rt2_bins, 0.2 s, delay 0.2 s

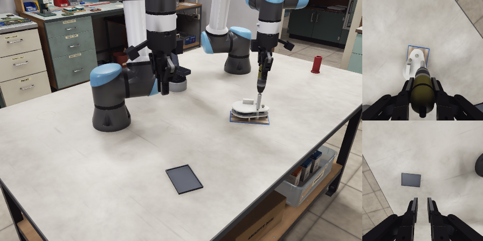R 428 -471 291, 1 -1 -100, -95 30 -1, 18. L 460 -3 209, 1 1 -100, 70 -71 0, 33. Camera 1019 -997 628, -61 62 -50, 71 70 0

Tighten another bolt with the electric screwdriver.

0 128 128 128 128 128 128 200 128 128 125 128 128 128 186
